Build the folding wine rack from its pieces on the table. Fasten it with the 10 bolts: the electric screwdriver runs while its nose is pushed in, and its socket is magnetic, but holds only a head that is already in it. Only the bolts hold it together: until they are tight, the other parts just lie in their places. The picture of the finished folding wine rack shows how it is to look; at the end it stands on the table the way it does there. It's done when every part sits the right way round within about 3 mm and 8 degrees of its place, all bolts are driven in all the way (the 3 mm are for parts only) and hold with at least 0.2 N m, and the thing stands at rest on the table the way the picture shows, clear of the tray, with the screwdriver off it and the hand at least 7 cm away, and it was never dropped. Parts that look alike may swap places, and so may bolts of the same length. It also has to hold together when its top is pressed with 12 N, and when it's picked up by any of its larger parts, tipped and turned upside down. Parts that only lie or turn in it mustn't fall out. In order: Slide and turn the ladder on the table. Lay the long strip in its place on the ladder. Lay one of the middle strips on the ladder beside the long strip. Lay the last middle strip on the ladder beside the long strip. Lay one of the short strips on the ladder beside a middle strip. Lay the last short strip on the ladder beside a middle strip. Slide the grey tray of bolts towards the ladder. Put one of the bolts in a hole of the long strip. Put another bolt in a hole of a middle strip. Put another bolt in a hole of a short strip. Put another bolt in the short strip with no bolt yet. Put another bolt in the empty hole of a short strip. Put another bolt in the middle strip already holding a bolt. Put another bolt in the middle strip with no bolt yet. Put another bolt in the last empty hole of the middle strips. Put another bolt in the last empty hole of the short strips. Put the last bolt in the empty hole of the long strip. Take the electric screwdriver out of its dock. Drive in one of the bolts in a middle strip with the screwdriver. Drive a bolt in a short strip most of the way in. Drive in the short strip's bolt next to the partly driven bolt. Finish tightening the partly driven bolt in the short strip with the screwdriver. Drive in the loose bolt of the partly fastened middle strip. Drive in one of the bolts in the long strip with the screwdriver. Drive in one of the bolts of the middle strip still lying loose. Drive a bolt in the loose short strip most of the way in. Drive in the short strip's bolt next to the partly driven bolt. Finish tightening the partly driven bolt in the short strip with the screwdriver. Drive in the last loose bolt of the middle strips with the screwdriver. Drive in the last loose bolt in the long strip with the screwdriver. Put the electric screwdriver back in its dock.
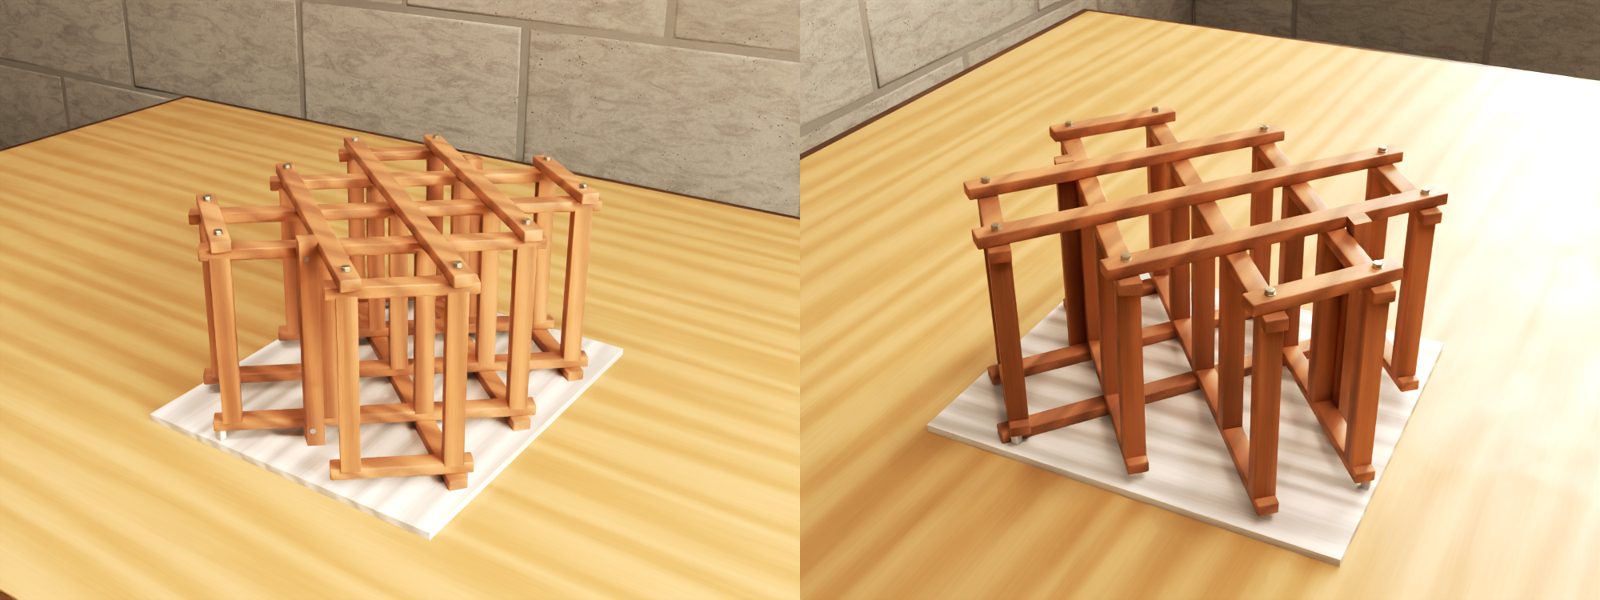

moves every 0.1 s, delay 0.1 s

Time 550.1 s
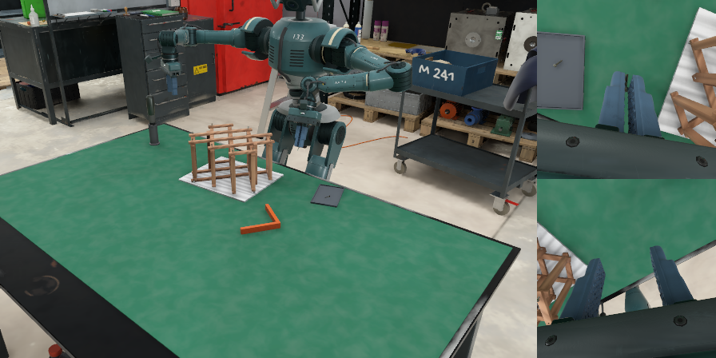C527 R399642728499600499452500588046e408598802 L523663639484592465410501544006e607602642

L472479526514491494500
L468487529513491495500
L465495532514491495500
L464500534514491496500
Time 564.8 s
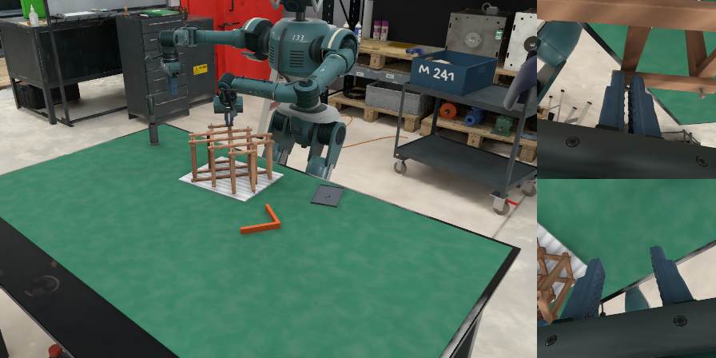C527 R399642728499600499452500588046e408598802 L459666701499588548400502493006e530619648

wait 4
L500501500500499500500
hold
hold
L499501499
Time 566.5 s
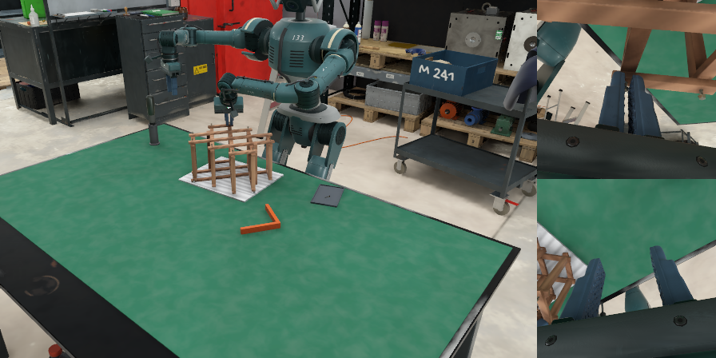C527 R398642728499600499452500588046e408598802 L459666700498588548400502492006e530619647

L499501502
L499501501
hold
L499501500
L499501499
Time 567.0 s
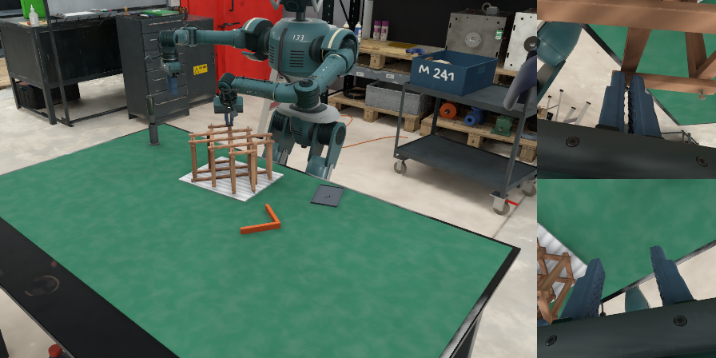C527 R399642728499600499452500588046e408598802 L459666700498588548400502492006e530619648

hold
L500501499
hold
L500500500
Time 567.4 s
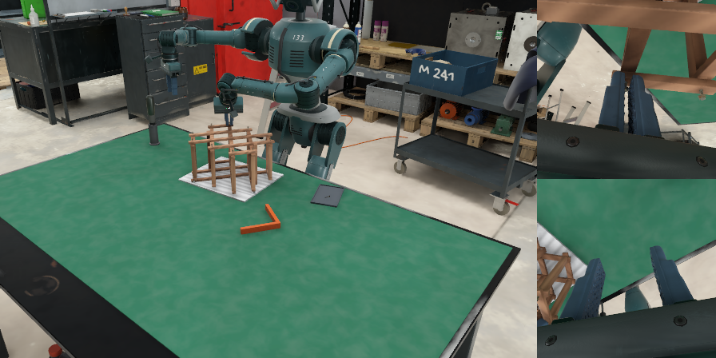C527 R399642728499600499452500588046e408598802 L459666700498588548400502493006e530619647

hold
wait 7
L500500500500500500507
hold
L500500500500500500514
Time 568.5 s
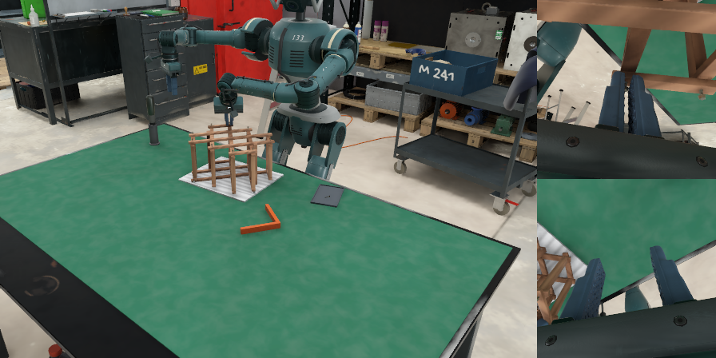C527 R399642728499600499452500588046e408598802 L459666700498588548400502492006e530619647

L500500500500500500504
hold
L500498500
L500496500500500500511
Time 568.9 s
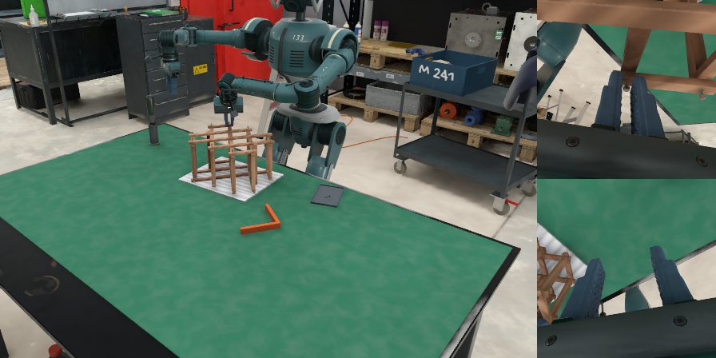C527 R399642728499600499452500588046e408598802 L459666700498588548400502492010e530619647

L500493498
L500490496500500500513
L500489492
L500490489
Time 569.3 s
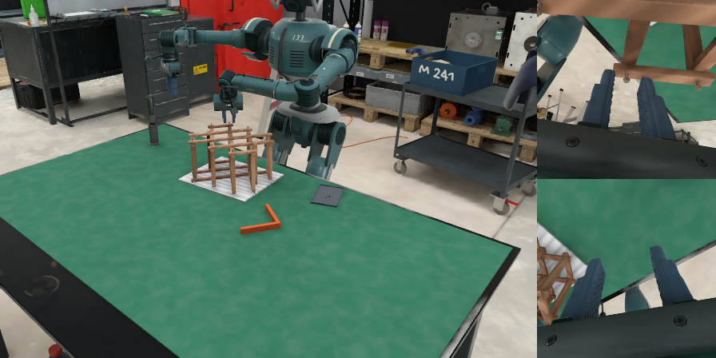C527 R399642728499600499452500588046e408598802 L459663699498588548400502492024e530618647

L501493489
L501496492
L500498496
hold
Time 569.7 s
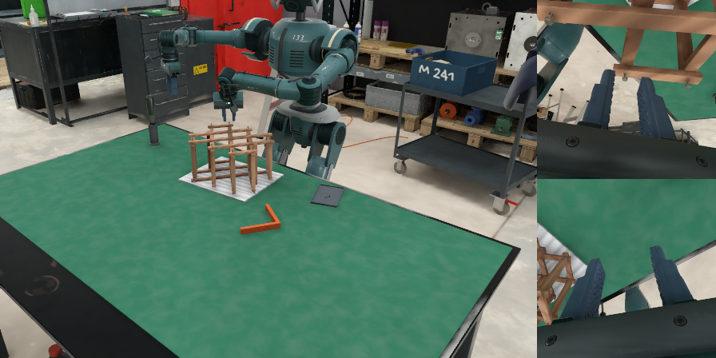C527 R399642728499600499452500588046e408598802 L459660695498588548400502492024e532616645

L500500500
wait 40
L503500498
L509499494
L519497488499501500500
L529495481
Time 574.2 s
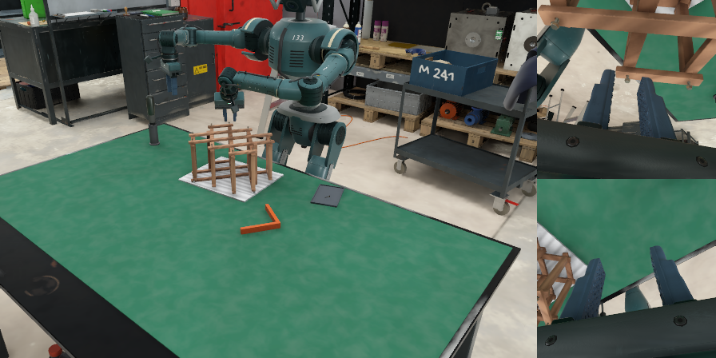C527 R398642728499600499452500588046e408598802 L461660694498588548400502492024e534616644

L536494476e537495482
L540494474499501500500
L541494473
L540494474499502499500
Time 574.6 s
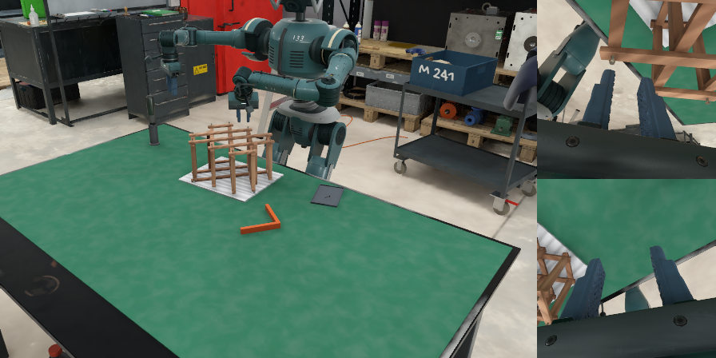C527 R399642728499600499452500588046e408598802 L478657683498589546400501494024e554614636

L540495473498503499500
L540496472495504499500e540489494
L541497471493506499500
L541499470490509500500
